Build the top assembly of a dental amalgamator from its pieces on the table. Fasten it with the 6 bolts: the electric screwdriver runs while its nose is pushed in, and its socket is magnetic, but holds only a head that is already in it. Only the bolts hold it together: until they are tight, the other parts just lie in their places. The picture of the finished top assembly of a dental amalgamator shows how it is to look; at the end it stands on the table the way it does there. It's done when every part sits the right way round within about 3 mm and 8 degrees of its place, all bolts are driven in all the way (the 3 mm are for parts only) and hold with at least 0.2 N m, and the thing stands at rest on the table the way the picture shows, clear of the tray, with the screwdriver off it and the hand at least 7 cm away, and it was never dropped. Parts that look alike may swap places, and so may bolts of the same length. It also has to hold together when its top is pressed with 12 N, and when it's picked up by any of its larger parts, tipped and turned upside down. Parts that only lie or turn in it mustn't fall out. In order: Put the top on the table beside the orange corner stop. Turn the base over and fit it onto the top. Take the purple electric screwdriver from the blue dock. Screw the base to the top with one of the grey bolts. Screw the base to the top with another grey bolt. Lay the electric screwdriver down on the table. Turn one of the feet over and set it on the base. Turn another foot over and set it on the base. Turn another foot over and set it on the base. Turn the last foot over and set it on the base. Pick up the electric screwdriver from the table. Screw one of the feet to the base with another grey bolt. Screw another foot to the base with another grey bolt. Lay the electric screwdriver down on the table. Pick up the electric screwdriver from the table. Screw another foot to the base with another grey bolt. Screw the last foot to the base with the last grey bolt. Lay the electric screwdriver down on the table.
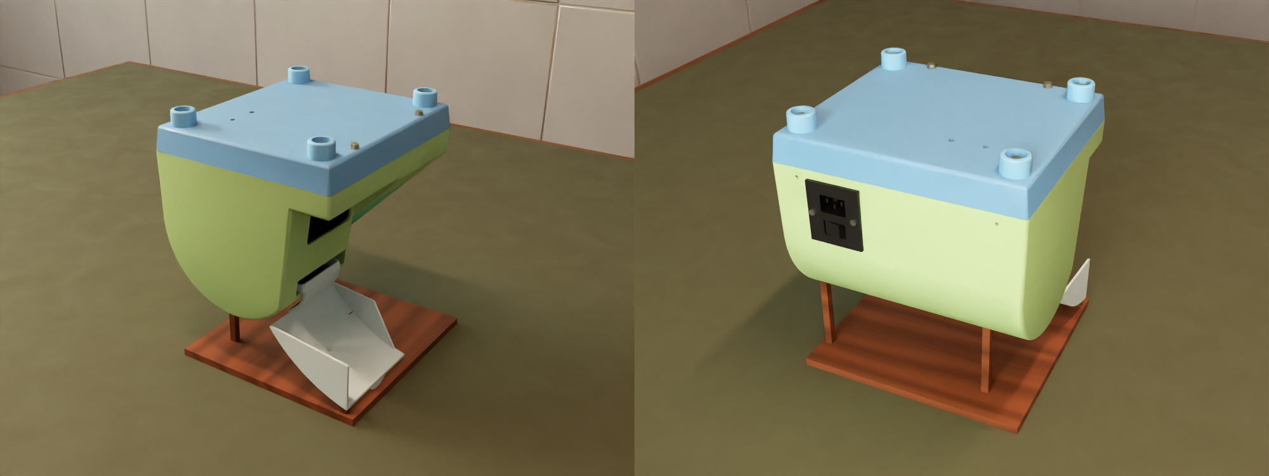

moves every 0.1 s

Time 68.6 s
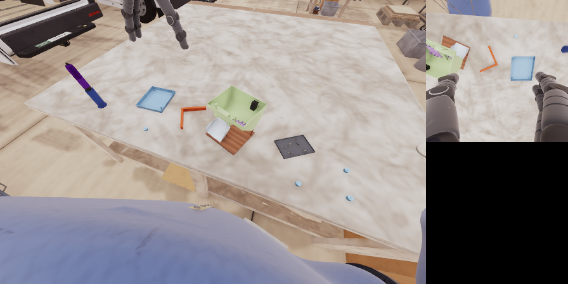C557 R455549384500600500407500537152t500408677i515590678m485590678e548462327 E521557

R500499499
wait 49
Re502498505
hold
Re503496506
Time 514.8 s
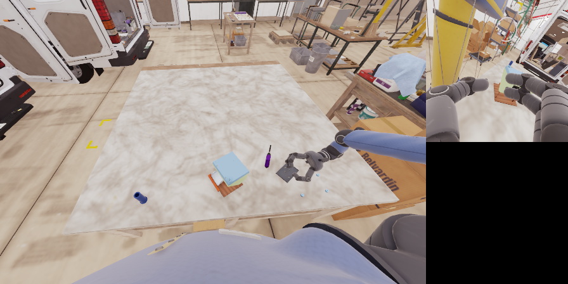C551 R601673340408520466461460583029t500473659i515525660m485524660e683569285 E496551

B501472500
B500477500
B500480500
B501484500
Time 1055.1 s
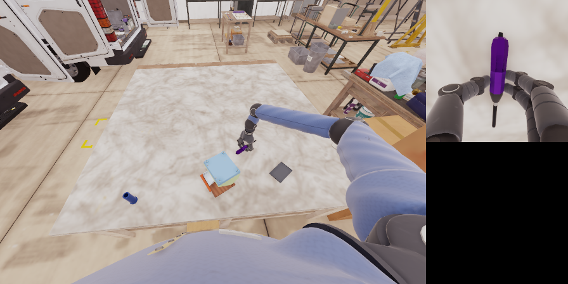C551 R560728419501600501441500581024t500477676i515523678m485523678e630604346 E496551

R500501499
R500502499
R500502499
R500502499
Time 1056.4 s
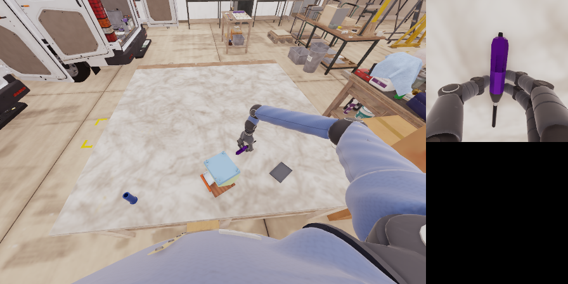C551 R560729419501600501441500581024t500476676i515523678m485523678e630605346 E496551

Rt500499500i500501500m500501500
Rt500498500i500503500m500503500
Rt500497500i500503500m500503500
Rt500493500i500507500m500508500
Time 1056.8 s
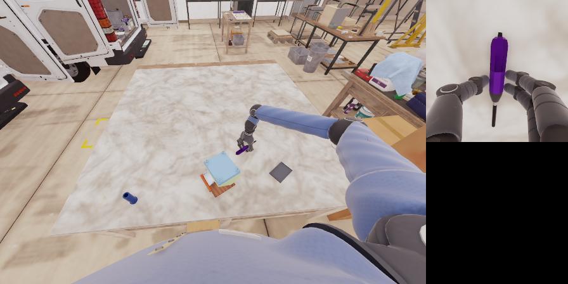C551 R560729419501600501441500581032t500472676i515526678m485526678e630605346 E496551

Rt500488500i500510500m500510500
Rt500491500i500508500
Rt500496500
hold
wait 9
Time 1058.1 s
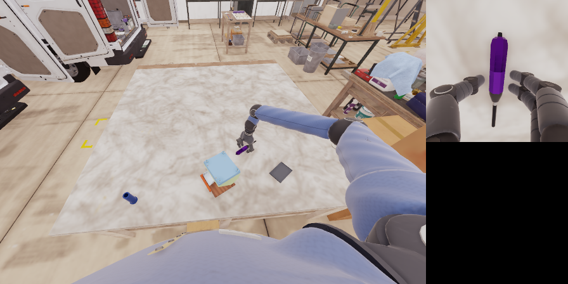C551 R560729419501600501441500581050t500463676i515535678m485536678e630605346 E496551

R500495499
R500491498
R499483499
R499476499
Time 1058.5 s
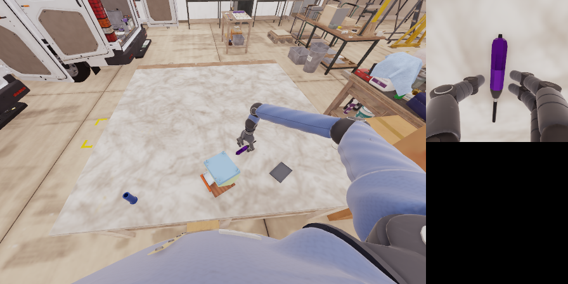C551 R560725419501600502441499581050t500463676i515535678m485536678e631603346 E496551

R499469500e504477507
R500466500e504464512
R499466501e503463513
R498470498e502469510
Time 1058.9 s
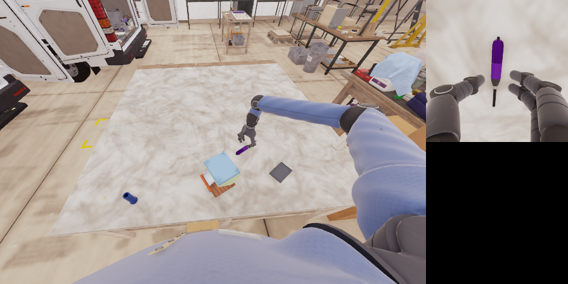C551 R560712419501600502441499581050t500463676i515535678m485536678e634591349 E496551

R498479498e500477508
R499486499
R499493499e498493504
hold
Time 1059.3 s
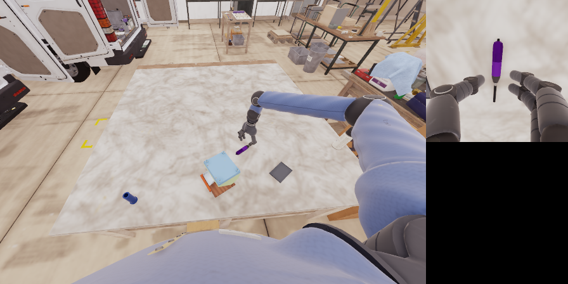C551 R560707419501600502441500581050t500463676i515535678m485536678e635583351 E496551

R499498499
hold
hold
hold
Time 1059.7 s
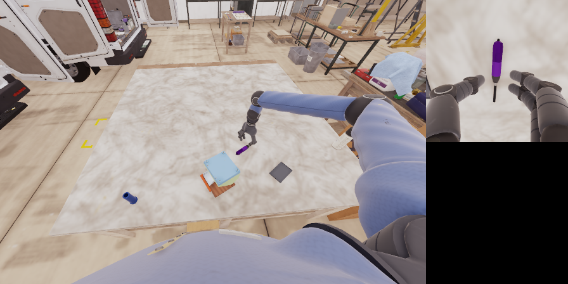C551 R560707419501600501441500581050t500463676i515535678m485536678e635583351 E496551

hold
hold
hold
hold
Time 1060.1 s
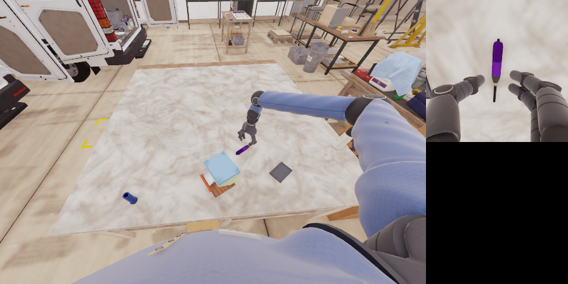C551 R560707419501600501441500581050t500463676i515535678m485536678e634583351 E496551

done
